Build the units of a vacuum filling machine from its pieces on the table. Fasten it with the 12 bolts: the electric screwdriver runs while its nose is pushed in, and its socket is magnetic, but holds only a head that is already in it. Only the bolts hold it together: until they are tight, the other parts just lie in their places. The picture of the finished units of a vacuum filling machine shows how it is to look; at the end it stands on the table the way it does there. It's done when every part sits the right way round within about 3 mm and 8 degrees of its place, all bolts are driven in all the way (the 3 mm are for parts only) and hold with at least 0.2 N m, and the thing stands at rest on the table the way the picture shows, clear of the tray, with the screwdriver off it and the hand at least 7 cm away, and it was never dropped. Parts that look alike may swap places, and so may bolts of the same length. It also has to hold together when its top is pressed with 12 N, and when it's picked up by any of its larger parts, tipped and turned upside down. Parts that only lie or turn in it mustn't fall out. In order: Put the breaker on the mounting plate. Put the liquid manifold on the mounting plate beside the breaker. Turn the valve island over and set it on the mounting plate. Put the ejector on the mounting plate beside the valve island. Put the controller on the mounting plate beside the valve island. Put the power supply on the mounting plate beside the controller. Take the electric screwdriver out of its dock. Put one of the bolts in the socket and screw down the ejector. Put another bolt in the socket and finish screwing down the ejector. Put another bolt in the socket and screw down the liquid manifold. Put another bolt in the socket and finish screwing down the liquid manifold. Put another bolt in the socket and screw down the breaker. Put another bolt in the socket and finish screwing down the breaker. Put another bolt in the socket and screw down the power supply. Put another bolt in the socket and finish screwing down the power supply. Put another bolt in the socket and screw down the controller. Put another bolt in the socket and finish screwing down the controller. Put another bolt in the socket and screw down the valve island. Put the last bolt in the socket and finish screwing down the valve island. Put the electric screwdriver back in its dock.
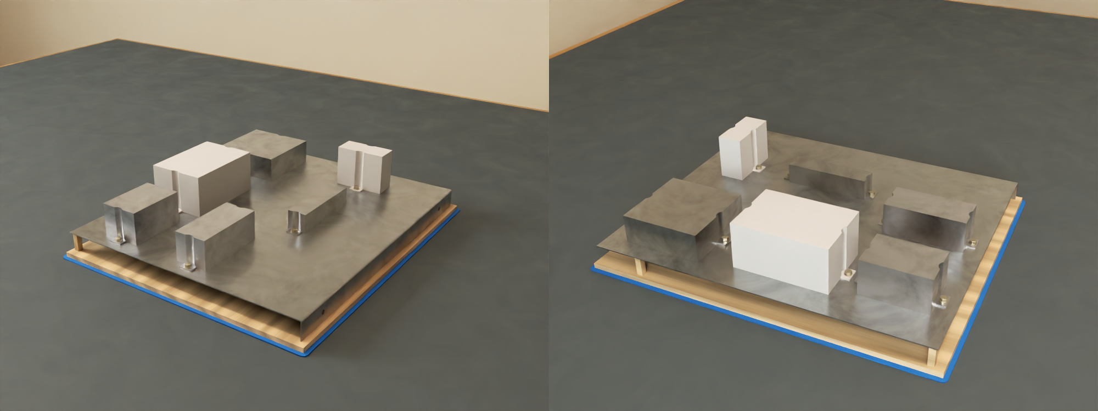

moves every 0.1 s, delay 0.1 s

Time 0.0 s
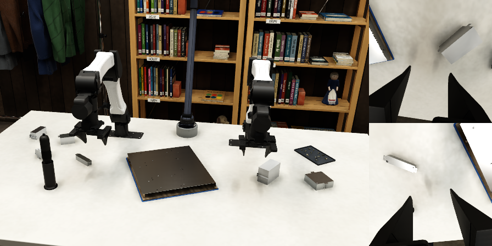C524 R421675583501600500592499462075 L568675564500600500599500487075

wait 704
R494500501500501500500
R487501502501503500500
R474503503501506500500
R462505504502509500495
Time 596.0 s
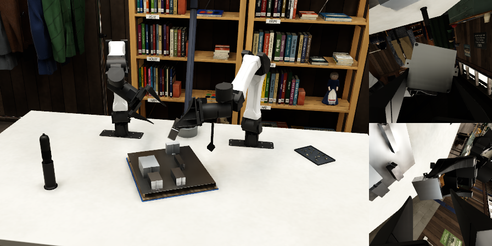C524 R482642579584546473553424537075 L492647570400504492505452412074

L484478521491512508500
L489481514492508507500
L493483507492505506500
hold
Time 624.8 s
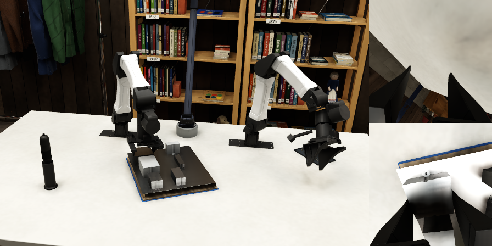C524 R463694599501600504595498531074 L625685561500578438575541552075

L526507531511482505500
L524506532511482505500
L522505534511483505500
L521504536511483506500
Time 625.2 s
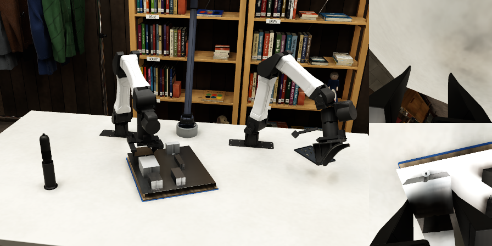C524 R463694599501600504595498531074 L634687573508586450558537573075

L518504537511483506500
L516503537510482506500
L514503537510482506500
L513502538510482506500
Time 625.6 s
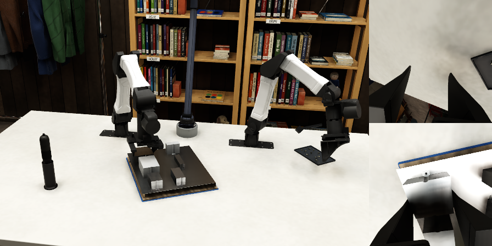C524 R463694599501600504595498531074 L641688587510593464537530588075

L511501539511483506500
L509501539511483506500
L506501539510483507500
L505501540510482507500
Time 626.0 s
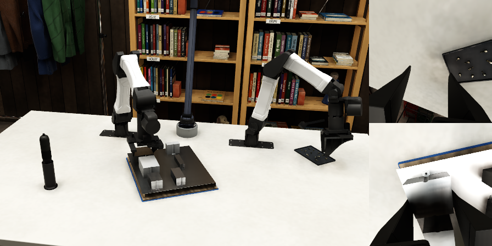C524 R463694599501600504595498531074 L645689601509597479514519597075

L504500540510483507500
L502498540510483507500
L500496536509485507500
L499497530507487506500
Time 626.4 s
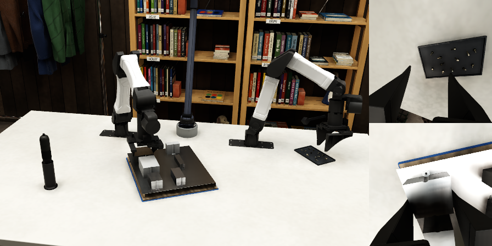C524 R463694599501600504595498531074 L646688616503600493491507599075

L499498521505491504500
L499499513504494502500
L500499507502497501500
L500500503
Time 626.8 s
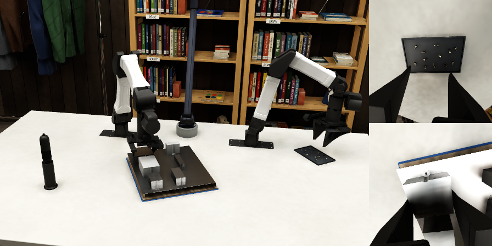C524 R463694599501600504595498531074 L645688623498600500480500598075

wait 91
R499499502501500500500
hold
hold
hold
hold
hold
hold
hold
hold
hold
hold
hold
hold
hold
hold
hold
hold
hold
hold
hold
hold
hold
hold
hold
hold
hold
hold
hold
hold
hold
hold
R500499503502500500500
R500499503503500500500
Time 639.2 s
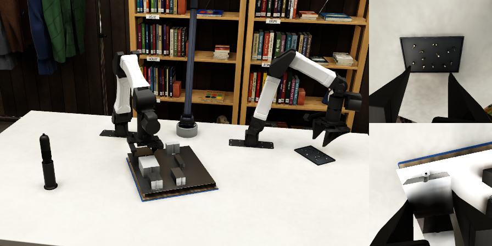C524 R463694599501600505595498531074 L645688624498600500480500598075

R499499503503500500500
R499499503
R499500503
hold
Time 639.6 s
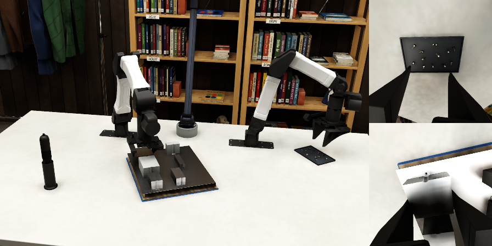C524 R463694599501600506595497531074 L645688624498600500480500598075

R500500503501499499500
R500500503501498499500
R500500502501498500500
R500499501
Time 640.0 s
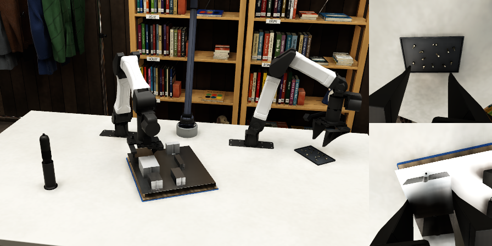C524 R463695599501600506595497532074 L645688624498600500480500598075

R500499500500501500500
R499499500500502500500
R500499500500503500500
R500500500500503500500
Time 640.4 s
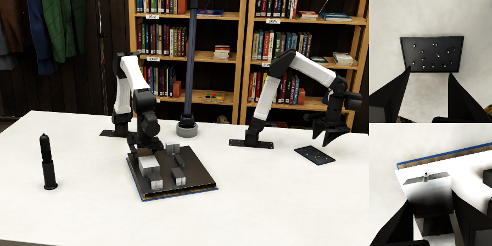C524 R463695598501600506595497531074 L645688624498600500480500598075

hold
R501500500500500500500
R501500501500498500500
R501500501500497500500
R500501501500499500500
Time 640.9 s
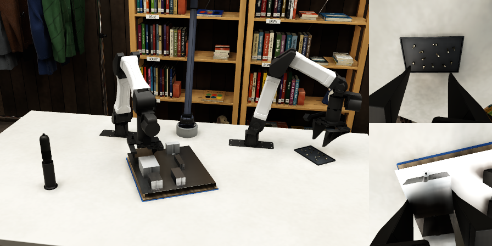C524 R463695599501600506595497532074 L645688624498600500480500598075

R499501499500501500500
R499501498
R500501499500501500500
R500501499
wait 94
R500501499499501500514
hold
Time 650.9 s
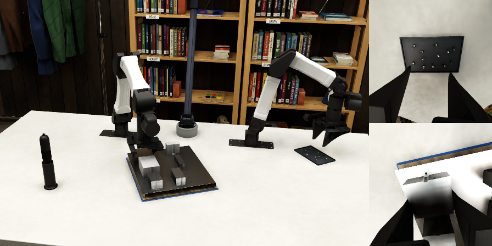C524 R463695598501600506595497530075 L645688624498600500480500598075

R500500500500500500500
R500499500501500500500
hold
hold
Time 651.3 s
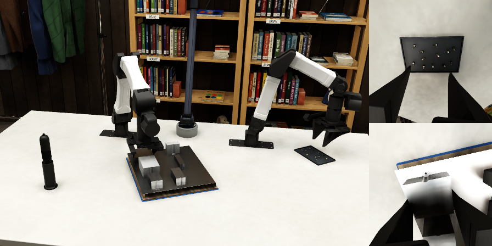C524 R463695598501600506595497530075 L645688624498600500480500598075

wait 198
R500498500
R500496500
R500491501
R500485501500499500500
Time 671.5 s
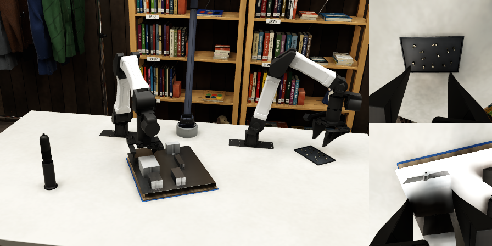C524 R463694598501600506595497530075 L645688624498600500480500598075

R501477501
R501471500
R496471493497501499500
R490477484493504497493
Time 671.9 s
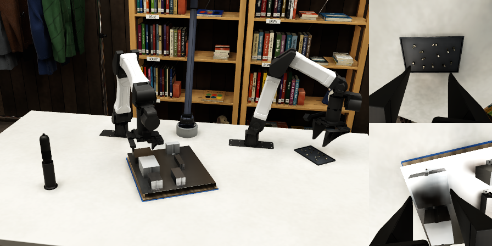C524 R463685598501600506595497531075 L645688624498600500480500598075

R483487474489507496500
R477497468486509496500
R474503465484510496500
R472504465483510496496
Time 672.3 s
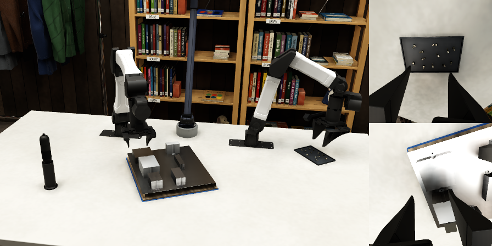C524 R457681588506599491597496522068 L645688624498600500480500598075

R470503465483511497500
R467502466482511498500
R464501468482510499500
R462499471482510500496
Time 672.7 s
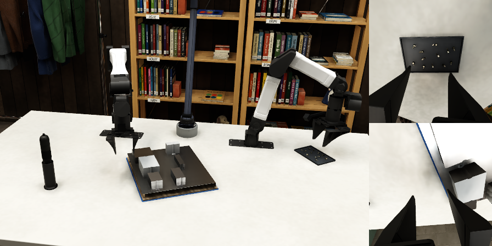C524 R445683575508594468599495509064 L645688624498600500480500598075

R459496474483511500500
R457493476483511501500
R455491479482511502500
R454489481482511502500
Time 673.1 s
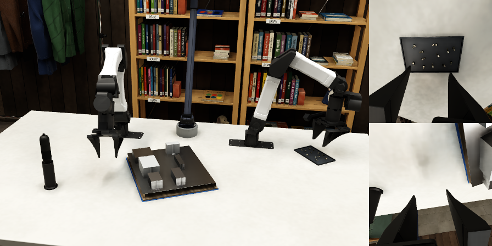C524 R430681565501585447600496496060 L645688624498600500480500598075

R453488485483510503500
R453487488483510504500
R452485492483511505500
R452484495483511505500
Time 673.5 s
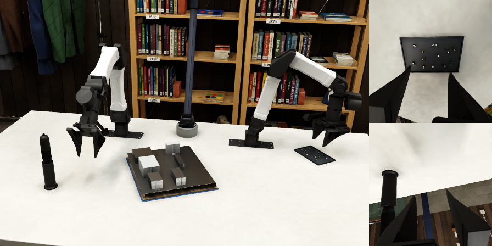C524 R413677559490570430599497483060 L645688624498600500480500598075

R452482498484511505500
R453481502485510506500
R458482504487509506500
R467486504489508505500
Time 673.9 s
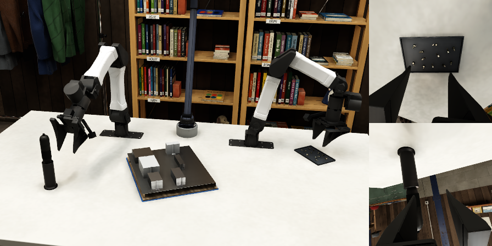C524 R395670559475553419595499470060 L645688624498600500480500598075

R477490503492505504500
R485493502495503502500
R492496501
R497499500499501501500
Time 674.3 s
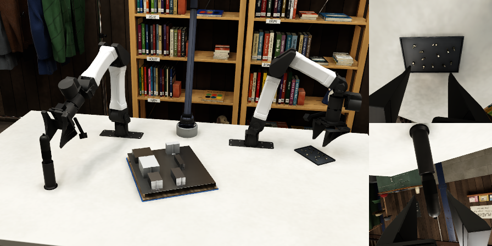C524 R387667560468545417593500464060 L645688624498600500480500598075

hold
hold
hold
hold
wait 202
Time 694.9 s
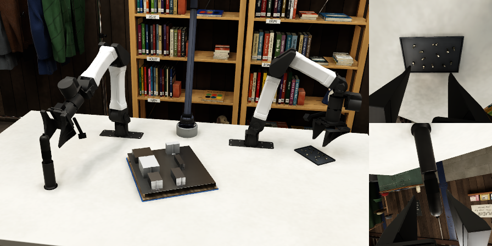C524 R387667560467544417593500463060 L645688624498600500480500598075

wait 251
R500499499 L500500500500500500496
R499501495 L500500500500503500500
R498503491 L501501500500507500500
R496507486 L501502501500513500500
R493508482500499500500 L501503501500517500496
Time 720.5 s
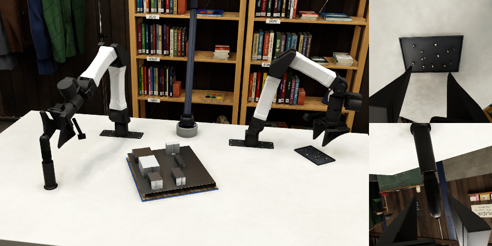C524 R386668558467544417593500463060 L645688624498600500485500599071

R492509480 L501503500500519500500
R494509480 L501503500500520500497
R494508484 L501503500500521500500
R494505488 L501503500500521500496
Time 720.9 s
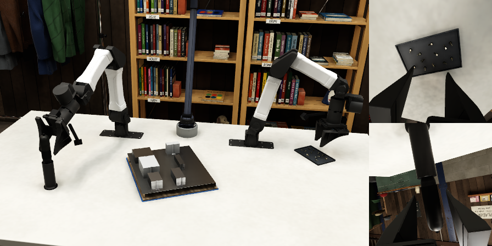C524 R384671551468544417593500464060 L645689624498600500510500600064

R496503492 L502503501500521500500
R498501494 L502503501500521500497
L501503501500521500500
R499500498500500500460 L501503500500520499496
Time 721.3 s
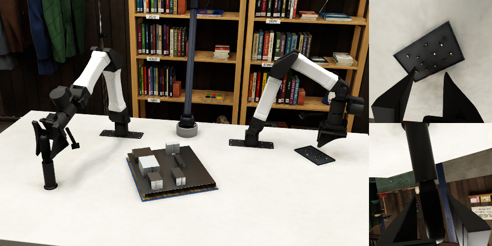C524 R382672548468545417593500464060 L646690624498600501536500593057

R500500499500500500460 L501503500500520500500
R500500499500500500460 L501503500500521500497
R500500500500500500464 L501503501500521500500
L502503501500521499497
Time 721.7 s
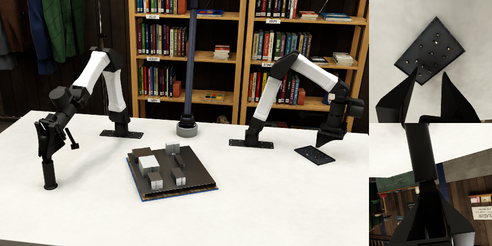C524 R382672548467545417593500464033 L646691624498600501560500580050

L502503500500521499500
L501503500500521500496
L501503500500521500500
L501503500500521500497
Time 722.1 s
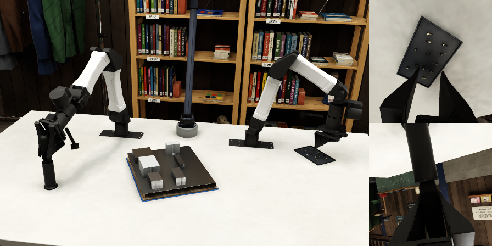C524 R382672548467545417593500464033 L646692624498600501579500562043

L501503500500521500500
L501503500500520500496
L502503501500521500500
L502503501500521500497
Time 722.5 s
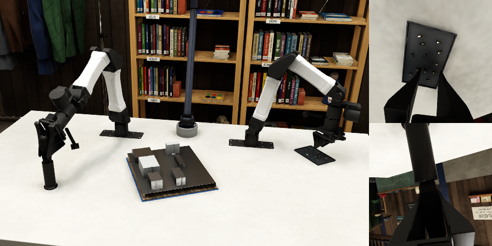C524 R382672548467545417593500464033 L647694624499600501592501539036

L501503501500521500500
L501503500500521500496
L501503500500521499500
L500503500500521499497
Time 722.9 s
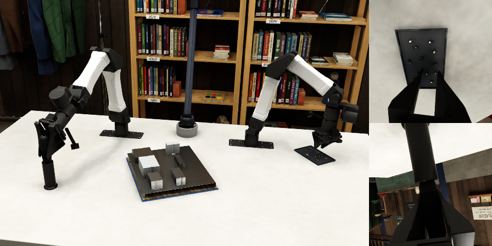C524 R382672548467545417593500464033 L647695624499600502599501512029

L500503500500520500500
L501503500500520500496
L501503500500521500500
L501504500500521500497
